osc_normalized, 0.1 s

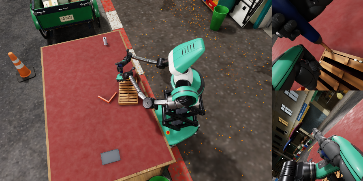R 571 -166 220, -22 97 6, 98 22 2, 0, tips 67 95 80, 21 47 83, 5 41 79, -12 38 73, -29 46 76. L 579 -161 63, 0 0 -100, -84 54 0, 0, tips 21 -44 80, 17 -47 124, 6 -43 74, -9 -40 66, -23 -39 60. Base. Camera 374 983 1579, 3 -56 -83, -100 -3 -2

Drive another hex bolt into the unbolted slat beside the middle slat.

[0.000, 0.000, 0.000, 0.000, 0.000, 0.000, 1.00, 0.000, 0.000, 0.000, 0.000, 0.000, 0.000, 0.000, 0.000, 0.000, 0.000, 0.000, 0.000, 0.000, 0.000, 0.000, 0.000, 0.000, 0.000, 0.000, 0.000, 0.000, 1.00, 0.000, 0.000, 0.000, 0.000, 0.000, 0.000, 0.000, 0.000, 0.000, 0.000, 0.000, 0.000, 0.000, 0.000, 0.000, 0.000, 0.000, 0.000]
